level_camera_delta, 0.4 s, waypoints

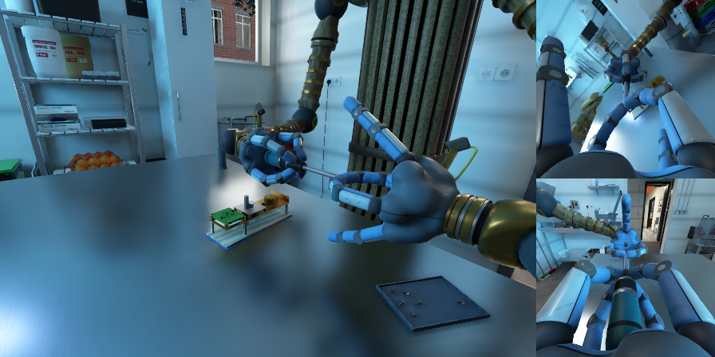R 62 143 528, 60 4 -80, -58 70 -40, 21, tips 0 -21 174, 21 0 173, 0 20 175, -20 -1 174. L 134 140 431, -59 0 81, 81 0 59, 0, tips 0 9 162, 131 0 170, 0 -9 162, -122 0 174. Base. Camera 345, 0 32 95, 100 -1 0

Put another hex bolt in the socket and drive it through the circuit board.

R500499500500500500485t501521485i472500480m501469477r528499481 L493501510500500499500t500490492i496500502m500516487r505500502 B500500500
